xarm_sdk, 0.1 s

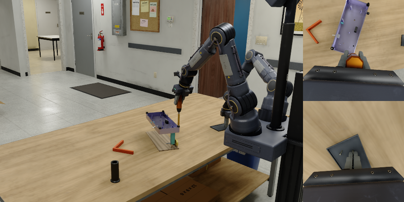R 455 -307 15, 0 0 -100, -83 55 0, 2. L 465 211 294, 41 -11 -91, -25 -97 0, 29. Base. Camera -645 1482 793, 70 -66 -28, -69 -73 1
right.set_servo_cartesian([455.2, -307.4, 15.0, 179.9, 0.1, -123.6])
right.set_gripper_position(14)
left.set_servo_cartesian([465.0, 211.3, 294.3, 179.7, -25.0, -14.3])
left.set_gripper_position(224)
base.move(0.0, 0.0, 0.0)

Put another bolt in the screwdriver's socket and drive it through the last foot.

right.set_servo_cartesian([455.1, -307.4, 14.3, 179.9, 0.2, -123.6])
right.set_gripper_position(22)
left.set_servo_cartesian([464.8, 210.4, 292.2, 179.5, -25.0, -14.1])
left.set_gripper_position(2)
